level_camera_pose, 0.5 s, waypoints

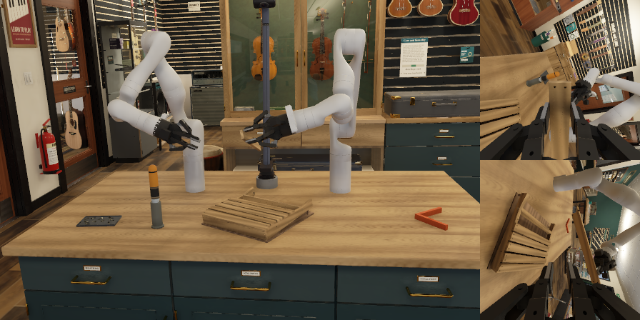R -192 339 1661, 90 41 -13, 40 -91 -6, 22. L 28 287 1498, -95 27 14, -19 -90 40, 31. Camera 633, -1 24 97, 100 4 0
R452585665590541487540409494022 L507572625405527514481410540031

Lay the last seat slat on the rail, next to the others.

R423593665572569490568428490014 L504571633413548513473432568022
